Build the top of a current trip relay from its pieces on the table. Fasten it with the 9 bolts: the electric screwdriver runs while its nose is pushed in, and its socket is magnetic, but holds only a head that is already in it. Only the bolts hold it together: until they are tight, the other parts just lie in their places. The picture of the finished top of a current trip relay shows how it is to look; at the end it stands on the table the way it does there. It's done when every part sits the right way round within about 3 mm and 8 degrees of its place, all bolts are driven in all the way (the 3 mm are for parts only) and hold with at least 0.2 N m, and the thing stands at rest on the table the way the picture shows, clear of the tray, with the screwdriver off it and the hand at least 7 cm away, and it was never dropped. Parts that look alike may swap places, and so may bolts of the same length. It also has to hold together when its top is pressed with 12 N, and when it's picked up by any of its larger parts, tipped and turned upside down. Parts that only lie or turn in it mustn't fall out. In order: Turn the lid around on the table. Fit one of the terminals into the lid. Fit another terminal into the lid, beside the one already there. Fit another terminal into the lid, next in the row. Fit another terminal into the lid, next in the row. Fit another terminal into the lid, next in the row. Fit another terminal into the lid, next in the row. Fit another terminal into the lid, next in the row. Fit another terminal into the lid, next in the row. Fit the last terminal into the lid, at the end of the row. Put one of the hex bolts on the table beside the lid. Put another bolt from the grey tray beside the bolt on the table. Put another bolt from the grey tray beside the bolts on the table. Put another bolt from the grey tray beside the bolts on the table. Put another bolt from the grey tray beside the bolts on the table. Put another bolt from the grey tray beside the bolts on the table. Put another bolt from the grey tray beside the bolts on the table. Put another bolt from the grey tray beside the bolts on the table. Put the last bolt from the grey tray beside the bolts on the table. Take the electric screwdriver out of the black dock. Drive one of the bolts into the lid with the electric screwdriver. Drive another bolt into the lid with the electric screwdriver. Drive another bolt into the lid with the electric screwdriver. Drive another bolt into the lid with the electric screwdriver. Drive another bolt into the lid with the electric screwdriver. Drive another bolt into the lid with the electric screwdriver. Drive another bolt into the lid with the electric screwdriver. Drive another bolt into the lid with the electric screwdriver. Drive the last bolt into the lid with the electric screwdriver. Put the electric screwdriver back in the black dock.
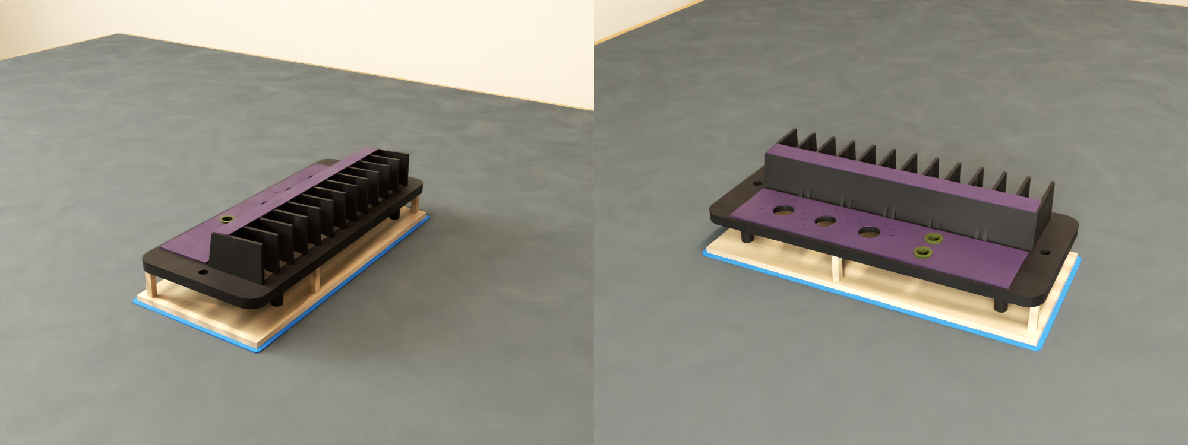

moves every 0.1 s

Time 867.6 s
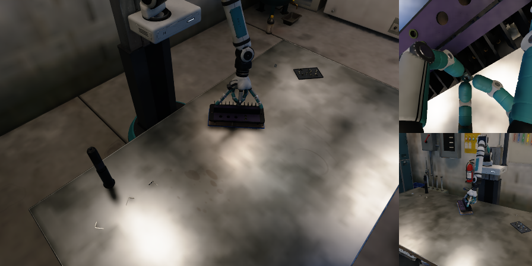C549 R547727493496595469508531595018t500484632i607468635m510514632r489514632l393464634e508578537

hold
hold
hold
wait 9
Ri500497500r500499499l503502502
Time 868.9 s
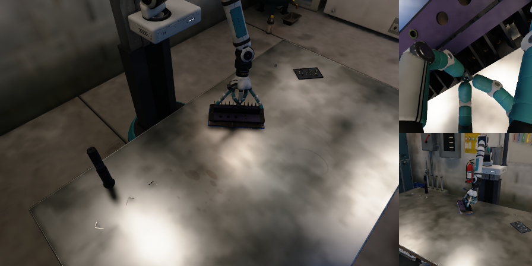C549 R547727493496595469508531595018t500484632i607468635m510514632r489514632l393464634e508578537

R498500498499498500500t500501500i500499500r500499500l501501501
R499499496498498500500t500499500i499500500m500501500r500501500l500500501
R498499497494499500500i500501500l500499500
R497499499488499501500t500498500i501501499m501501500r499501500
